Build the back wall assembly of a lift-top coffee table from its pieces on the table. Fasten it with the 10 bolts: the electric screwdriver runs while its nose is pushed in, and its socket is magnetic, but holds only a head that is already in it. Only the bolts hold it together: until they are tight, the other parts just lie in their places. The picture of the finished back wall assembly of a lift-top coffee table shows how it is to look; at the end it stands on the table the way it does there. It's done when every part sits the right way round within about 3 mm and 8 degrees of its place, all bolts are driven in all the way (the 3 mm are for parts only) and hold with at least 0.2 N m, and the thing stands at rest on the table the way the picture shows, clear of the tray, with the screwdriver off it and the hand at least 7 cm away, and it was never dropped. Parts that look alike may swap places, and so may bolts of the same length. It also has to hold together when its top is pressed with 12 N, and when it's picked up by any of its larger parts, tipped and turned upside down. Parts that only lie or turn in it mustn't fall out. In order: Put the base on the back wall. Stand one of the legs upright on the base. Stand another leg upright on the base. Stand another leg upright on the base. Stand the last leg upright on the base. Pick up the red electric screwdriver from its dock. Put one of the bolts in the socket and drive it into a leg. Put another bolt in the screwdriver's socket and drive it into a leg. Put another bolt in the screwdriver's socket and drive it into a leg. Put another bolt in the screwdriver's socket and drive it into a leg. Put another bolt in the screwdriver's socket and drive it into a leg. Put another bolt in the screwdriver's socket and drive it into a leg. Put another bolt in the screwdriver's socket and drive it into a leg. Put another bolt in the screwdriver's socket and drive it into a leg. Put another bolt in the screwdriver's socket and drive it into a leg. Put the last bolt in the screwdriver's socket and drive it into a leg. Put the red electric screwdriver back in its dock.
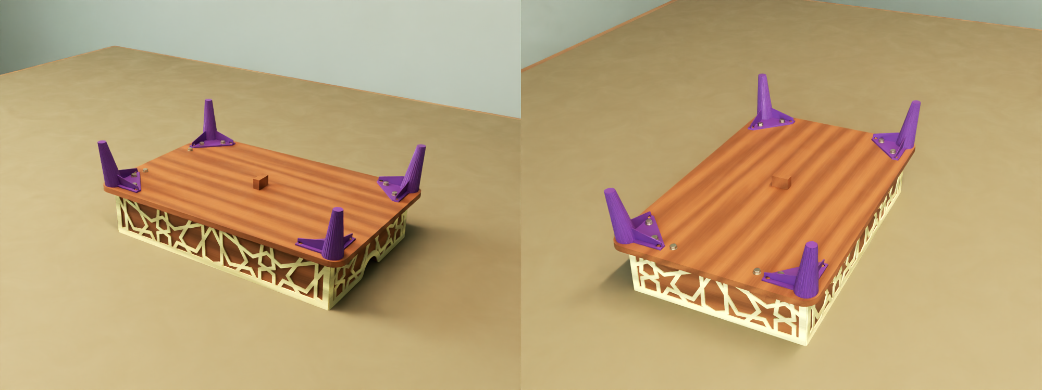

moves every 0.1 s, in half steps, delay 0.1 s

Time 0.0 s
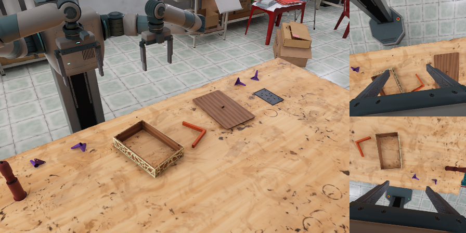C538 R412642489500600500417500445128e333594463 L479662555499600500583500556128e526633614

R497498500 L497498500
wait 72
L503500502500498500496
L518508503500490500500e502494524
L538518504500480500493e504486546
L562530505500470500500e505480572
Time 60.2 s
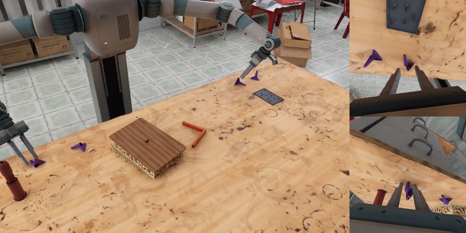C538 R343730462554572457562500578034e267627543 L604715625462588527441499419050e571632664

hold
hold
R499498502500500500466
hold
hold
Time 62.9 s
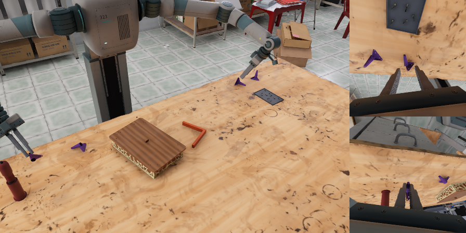C538 R345719462557573464575472560011e266624545 L604715625462588527441499419050e571632664

R502494504538532481500
R502494501538532481500
R502494501538532481500
R502494501538530481500
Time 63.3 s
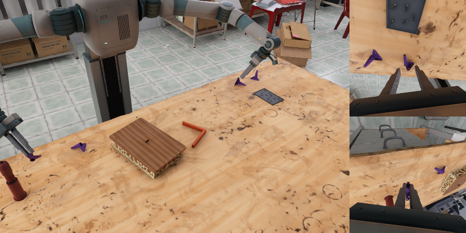C538 R345719462559574468579454540011e266624544 L604715625462588527441499419050e571632664

R502494504539530482500
R502494504538530484500e505500486
R502494504539530485500
R500494503539532485500
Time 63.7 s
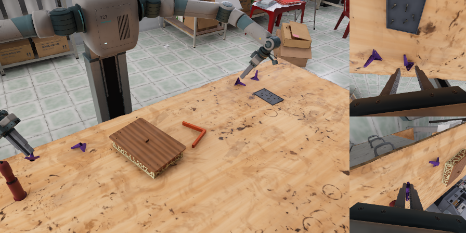C538 R345718463562574474579440516011e267623542 L604715625462588527441499419050e571632664

R500494503539532485500
R500494503539532485500
R502494501539530485500
R503494502541530486500
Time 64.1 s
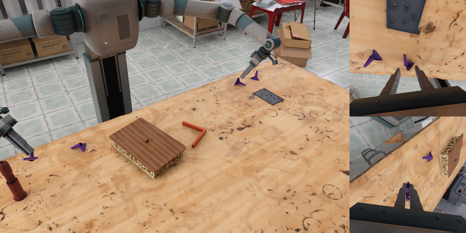C538 R346717463564574478574434490011e267622540 L604715625462588527441499419050e571632664

R503494502540530488500
R503494502540530488500
R505494504540530488500
R506494502541530489500
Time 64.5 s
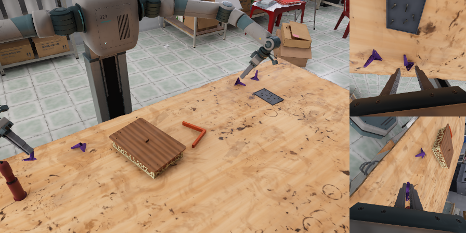C538 R346717463566574484566433465011e269621537 L604715625462588527441499419050e571632664

R503496502541530489500
R504494501543530490500
R503494502542530492500e509502482
R504494501542530492500
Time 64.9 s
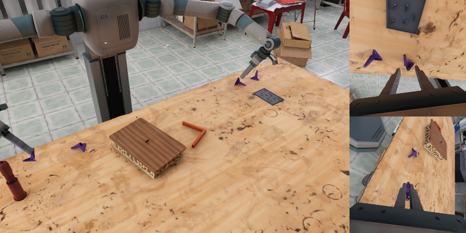C538 R347716463568573489554440441011e270620534 L604715625462588527441499419050e571632664

R503496502542530492500
R503496502542530492500
R503498502543530493500
R504498501542530495500
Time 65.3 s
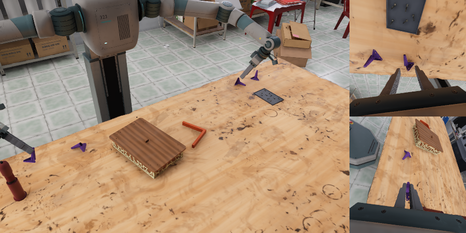C538 R347716463570571494541453422011e271620531 L604715625462588527441499419050e571632664

R504498501542530495500
R503498502542528495500
R503502502539526495500
R504510501531520496500
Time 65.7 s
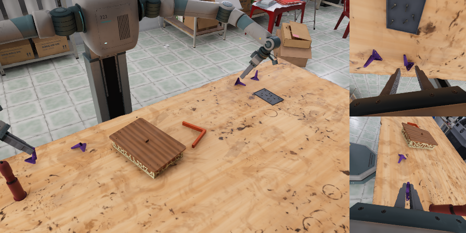C538 R348715463571570499526472408011e273620528 L604715625462588527441499419050e571632664

R504520501521514499500
R503534500
R502538501506504499500
R500530503
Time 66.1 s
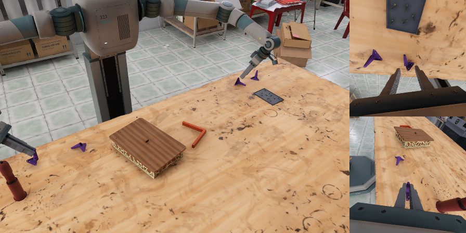C538 R349718463572569502517485403011e275620524 L604715625462588527441499419050e571632664

R499516502500502500500
hold
hold
hold
